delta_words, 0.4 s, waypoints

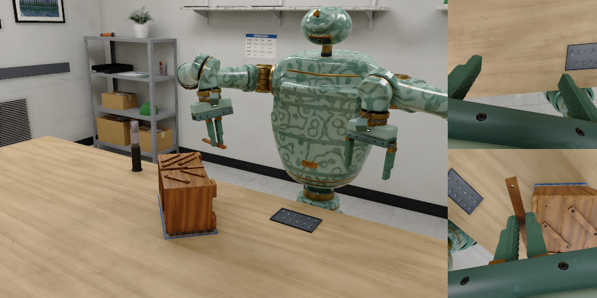R -15 330 1058, 17 98 -8, -90 12 -41, 10. L 375 353 922, 0 100 1, -62 0 78, 100. Base. Camera 626, 1 32 95, 100 -2 0

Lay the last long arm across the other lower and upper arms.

R left 52 down 58 away 19 tipaway 1 ccw 25 tipleft 8 close 10 L right 0
